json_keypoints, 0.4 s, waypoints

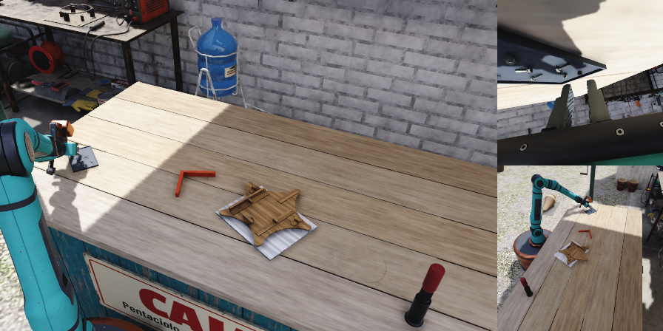R 650 492 795, 75 31 -58, -38 92 -1, 20. Base. Camera -267 -667 1732, 73 32 -61, 41 -91 2
{"arm": {"points": [559.8, 455.0, 864.3, 657.8, 473.5, 794.7, 642.4, 510.5, 794.4]}, "base": [0.0, 0.0, 0.000]}

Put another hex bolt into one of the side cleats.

{"arm": {"points": [558.4, 460.1, 860.5, 656.8, 479.6, 791.7, 641.1, 516.5, 791.5]}}
